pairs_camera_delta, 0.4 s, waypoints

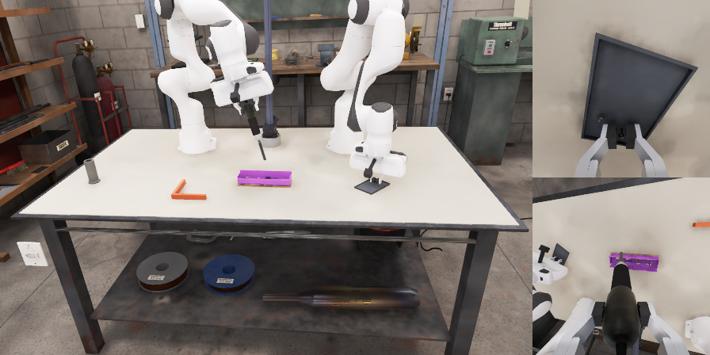R -60 -232 1309, 28 88 37, -94 18 30, 35. L 412 8 1454, 6 90 43, -83 -20 52, 9. Camera 674, -5 -90 -43

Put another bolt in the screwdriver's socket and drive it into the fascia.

R: position x=+0 y=-1 z=-1 rotation rx=+0.1 ry=-0.2 rz=+0.4 grip=-35 | L: position x=+0 y=+2 z=+1 rotation rx=+0.1 ry=+0.1 rz=+0.1 grip=+10
